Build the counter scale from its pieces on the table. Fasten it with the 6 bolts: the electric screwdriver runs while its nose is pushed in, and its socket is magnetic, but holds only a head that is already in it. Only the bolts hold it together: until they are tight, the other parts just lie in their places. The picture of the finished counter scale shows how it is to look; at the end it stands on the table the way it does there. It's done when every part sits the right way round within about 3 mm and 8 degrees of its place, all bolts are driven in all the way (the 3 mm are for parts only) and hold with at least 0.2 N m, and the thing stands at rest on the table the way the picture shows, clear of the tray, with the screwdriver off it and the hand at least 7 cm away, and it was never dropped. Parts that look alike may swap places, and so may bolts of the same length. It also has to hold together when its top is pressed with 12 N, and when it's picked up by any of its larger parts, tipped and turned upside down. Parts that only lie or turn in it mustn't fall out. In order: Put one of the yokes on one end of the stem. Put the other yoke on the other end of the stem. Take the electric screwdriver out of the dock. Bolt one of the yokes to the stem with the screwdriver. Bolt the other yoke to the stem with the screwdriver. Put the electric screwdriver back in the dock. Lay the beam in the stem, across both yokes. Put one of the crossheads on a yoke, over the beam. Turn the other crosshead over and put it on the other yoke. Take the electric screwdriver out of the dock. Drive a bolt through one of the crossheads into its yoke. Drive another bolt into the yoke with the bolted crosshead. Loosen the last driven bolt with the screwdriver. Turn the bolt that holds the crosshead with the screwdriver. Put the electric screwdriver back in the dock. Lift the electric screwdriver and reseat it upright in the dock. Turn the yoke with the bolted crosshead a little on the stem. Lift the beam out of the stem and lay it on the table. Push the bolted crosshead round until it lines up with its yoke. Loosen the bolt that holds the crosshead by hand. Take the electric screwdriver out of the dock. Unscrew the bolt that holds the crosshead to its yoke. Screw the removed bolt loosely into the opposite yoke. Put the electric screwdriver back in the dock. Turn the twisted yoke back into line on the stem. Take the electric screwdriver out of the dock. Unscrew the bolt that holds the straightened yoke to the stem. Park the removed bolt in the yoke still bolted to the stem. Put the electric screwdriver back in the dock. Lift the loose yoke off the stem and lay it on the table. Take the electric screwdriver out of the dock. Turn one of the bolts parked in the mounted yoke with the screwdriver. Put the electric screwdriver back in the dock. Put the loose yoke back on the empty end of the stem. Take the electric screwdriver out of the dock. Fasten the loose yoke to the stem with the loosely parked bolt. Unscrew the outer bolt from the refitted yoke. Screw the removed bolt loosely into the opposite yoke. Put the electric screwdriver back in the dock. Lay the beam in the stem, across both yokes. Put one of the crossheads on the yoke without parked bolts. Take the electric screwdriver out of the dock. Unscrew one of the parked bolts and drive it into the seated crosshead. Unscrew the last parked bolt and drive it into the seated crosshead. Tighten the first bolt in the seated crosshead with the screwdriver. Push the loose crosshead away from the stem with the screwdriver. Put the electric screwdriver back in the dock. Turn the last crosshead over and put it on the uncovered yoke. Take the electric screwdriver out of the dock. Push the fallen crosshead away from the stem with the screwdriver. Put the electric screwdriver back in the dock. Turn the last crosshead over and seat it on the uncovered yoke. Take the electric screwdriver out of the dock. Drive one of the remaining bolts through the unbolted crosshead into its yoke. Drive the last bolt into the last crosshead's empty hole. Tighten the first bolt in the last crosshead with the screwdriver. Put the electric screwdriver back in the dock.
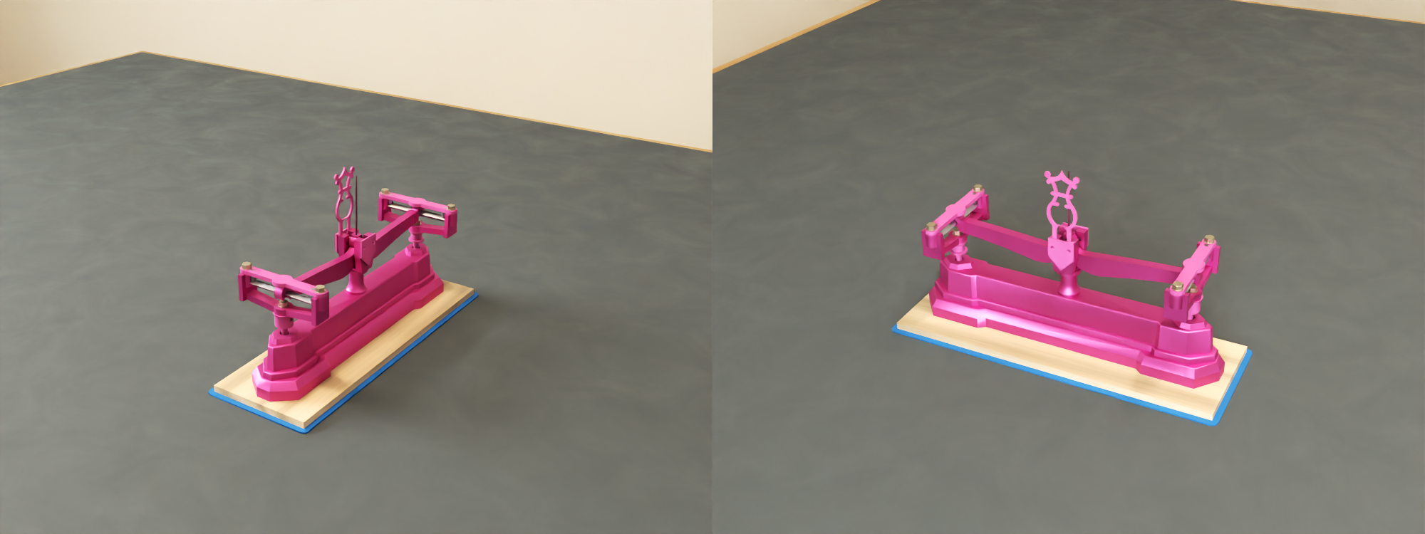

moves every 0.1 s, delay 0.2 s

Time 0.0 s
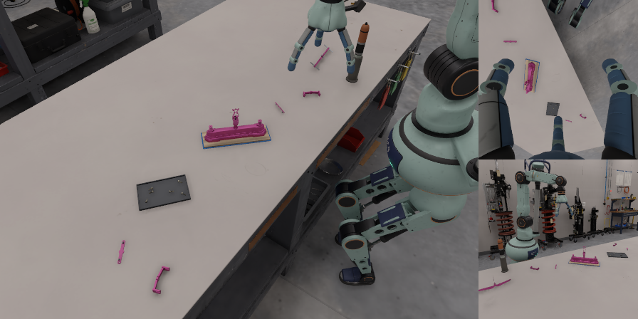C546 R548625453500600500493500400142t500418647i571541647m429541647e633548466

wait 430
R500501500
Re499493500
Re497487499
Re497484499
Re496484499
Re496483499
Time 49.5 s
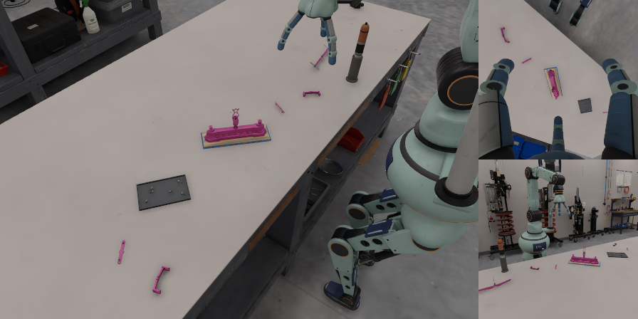C546 R545625470500600500447500415142t500418647i571541647m429541647e623536442

B500506484
hold
hold
hold
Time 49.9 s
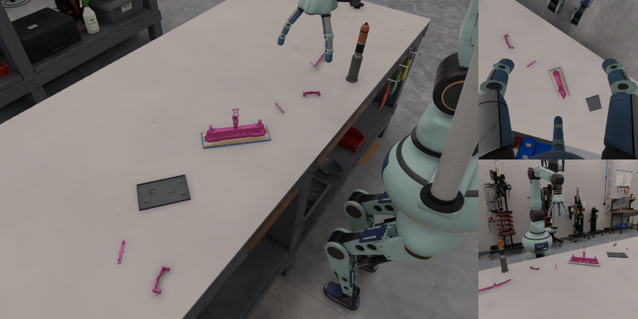C546 R546625473500600500440500420142t500418647i571541647m429541647e622536439

hold
hold
hold
hold
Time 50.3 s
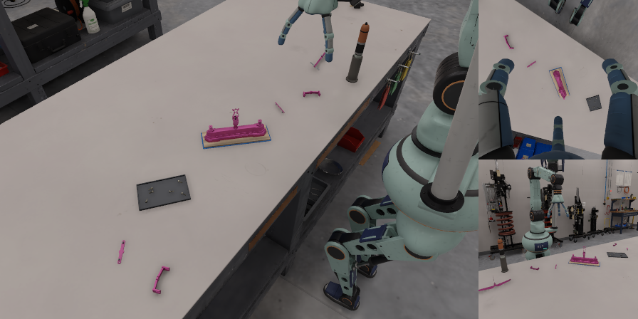C546 R546625473500600500440500420142t500418647i571541647m429541647e622536439

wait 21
R501502502500501500500t500511500i491495500m509495500
R502505506500504500500t500512500i490494500m510494500
R504510513500509500500t500510499i491495499m509495499
R506517522500514500500t500507499i491495499m509495499
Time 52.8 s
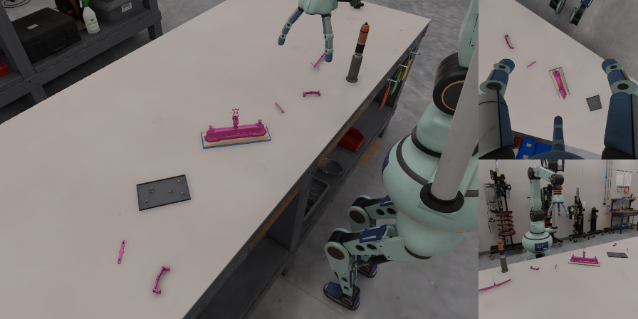C546 R546626473500600500439500421134t500425647i565538647m435538647e621536439

R508524529500518499500t500506500i490494500m510494500
R510528535500521499500t500506500i489494500m511494500
R511530538500523500500t500506500i489494500m511494500
R513533538500524500500t500507500i490494500m510494500
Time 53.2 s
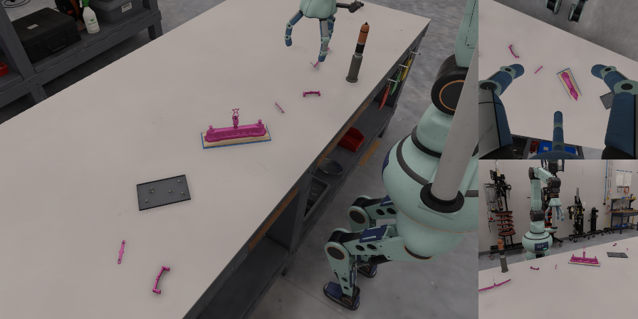C546 R549634484501600499423500437109t500435647i553531647m447531647e615538443

R513534537500522499500t500508500i490494500m510494500
R513536537501521499500t500508500i490494500m510494500
R512536537501521499500t500509500i490494500m510494500
R511537535500520499500t500509500i490495500m510495500
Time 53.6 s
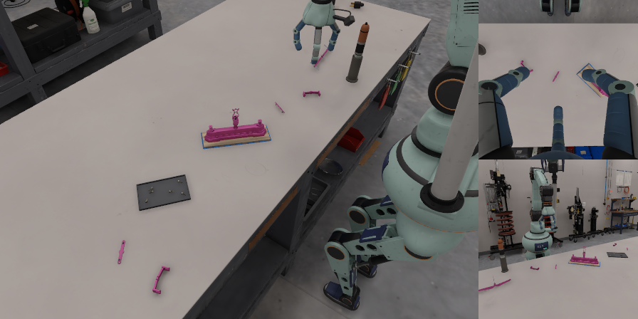C546 R554647499501600497407500463087t500443647i542524647m458524647e608540450

R510537534501519499500t500511500i496498500m504498500
R510537533501518500500t500512500i496498500m504498500
R510538531501518500500t500508500i499499500m501499500
R511540530502517500500t500506499i489493497m511493497
